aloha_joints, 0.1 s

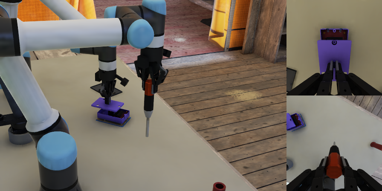R joints -5 -21 111 90 90 -30, 412 -316 317, 0 1 -100, 42 -91 0, 32. L joints 35 10 118 128 91 168, 384 34 99, 1 0 -100, -72 -69 -1, 4. Camera -117 -1371 876, 39 80 -45, 91 -41 4
[0.608, 0.183, 2.055, 2.241, 1.580, 2.939, 0.05, -0.090, -0.362, 1.942, 1.579, 1.565, -0.520, 0.38]

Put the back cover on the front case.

[0.609, 0.191, 2.048, 2.242, 1.580, 2.940, 0.00, -0.090, -0.362, 1.939, 1.576, 1.565, -0.520, 0.27]
